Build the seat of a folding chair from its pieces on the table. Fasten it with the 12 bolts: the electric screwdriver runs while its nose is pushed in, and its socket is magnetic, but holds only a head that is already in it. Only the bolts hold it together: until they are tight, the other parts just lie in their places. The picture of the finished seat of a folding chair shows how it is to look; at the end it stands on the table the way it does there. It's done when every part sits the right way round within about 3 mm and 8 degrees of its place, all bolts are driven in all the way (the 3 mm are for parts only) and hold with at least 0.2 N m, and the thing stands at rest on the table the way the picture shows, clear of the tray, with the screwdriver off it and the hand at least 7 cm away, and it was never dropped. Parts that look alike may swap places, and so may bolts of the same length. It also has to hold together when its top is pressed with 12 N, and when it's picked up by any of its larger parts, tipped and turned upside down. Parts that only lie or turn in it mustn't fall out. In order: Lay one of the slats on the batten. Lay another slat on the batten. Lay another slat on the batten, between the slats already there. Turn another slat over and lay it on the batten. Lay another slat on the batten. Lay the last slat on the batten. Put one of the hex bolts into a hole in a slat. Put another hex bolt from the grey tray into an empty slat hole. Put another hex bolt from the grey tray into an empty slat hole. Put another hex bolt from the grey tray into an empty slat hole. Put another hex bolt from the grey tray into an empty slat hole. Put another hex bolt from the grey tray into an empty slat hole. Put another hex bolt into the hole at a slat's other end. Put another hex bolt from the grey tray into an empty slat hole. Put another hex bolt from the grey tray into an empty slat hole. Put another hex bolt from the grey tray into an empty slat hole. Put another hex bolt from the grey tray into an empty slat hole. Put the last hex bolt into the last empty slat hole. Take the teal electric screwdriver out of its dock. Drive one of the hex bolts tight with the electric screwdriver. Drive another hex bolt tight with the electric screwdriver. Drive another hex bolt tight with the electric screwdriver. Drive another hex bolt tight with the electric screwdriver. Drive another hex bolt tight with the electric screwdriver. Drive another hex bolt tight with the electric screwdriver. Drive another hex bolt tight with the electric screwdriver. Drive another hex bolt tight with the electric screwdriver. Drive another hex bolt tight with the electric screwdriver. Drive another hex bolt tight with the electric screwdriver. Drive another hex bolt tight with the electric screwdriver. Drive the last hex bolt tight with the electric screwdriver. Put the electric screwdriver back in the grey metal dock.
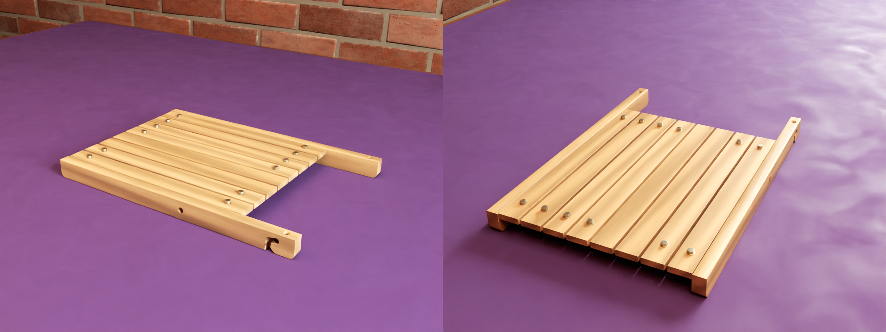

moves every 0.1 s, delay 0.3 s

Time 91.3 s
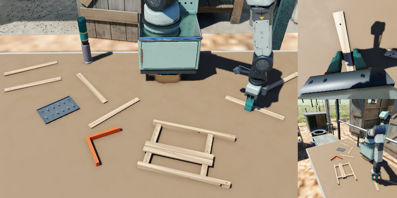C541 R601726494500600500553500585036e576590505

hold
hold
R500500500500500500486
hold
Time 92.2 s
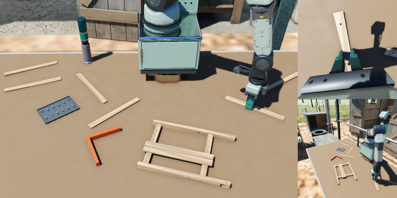C541 R601725494500600500553500585020e575589505

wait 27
R500498500
R500494500
R500487500499500500500
R500479499
R499470498497501500500
R498463496495502500500
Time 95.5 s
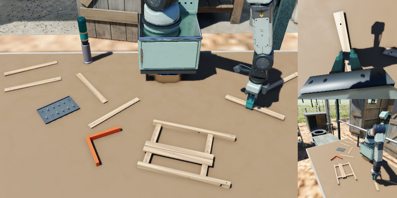C541 R601723494500600500553500585020e575588505

R499458494492503500500
R500454492491504500500
R500453490488505500500
R499457488486506500500
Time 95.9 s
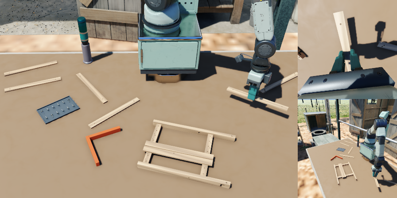C541 R600709493501600494555505583020e571578511

R498465486483507501500
R499474482480509502500
R499484479477510503500
R499493477475510503500
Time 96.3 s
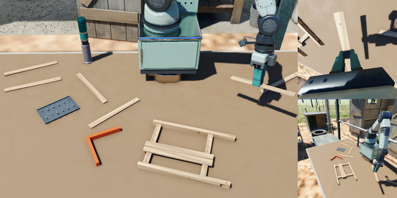C541 R600690488500597475562519576020e567564528

R499498476474510504500
R499500477473511506500
R499499477473511507500
R499497476473510508500
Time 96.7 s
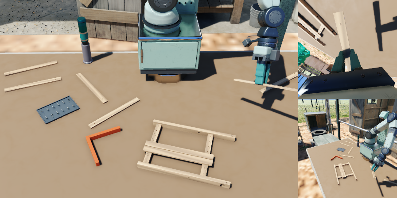C541 R599684479491583446570544556020e578568552

R499495477475510508500
R499492480479509508500
R499491485484507506500
R499492490489504505500
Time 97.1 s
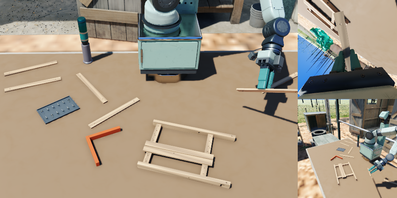C541 R599683469472555421571567521020e593595573

R499494495494502503500
R500497498497501501500
hold
hold
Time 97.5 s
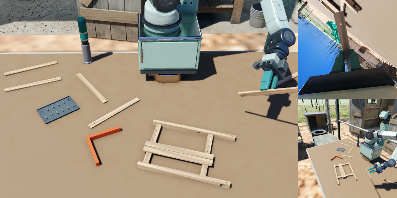C541 R598679463461534415566575500020e598612576

hold
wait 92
R498501500501501500500
R495502499502505499500
R490504499504510497500
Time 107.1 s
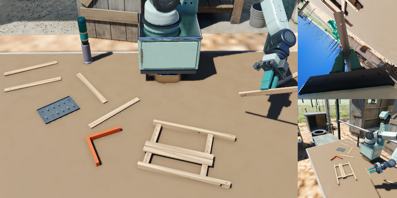C541 R598679463460533414566575498020e598614577

R484507499507516495500
R479511498510521493500
R476513497511526491500
R474514497510528489500
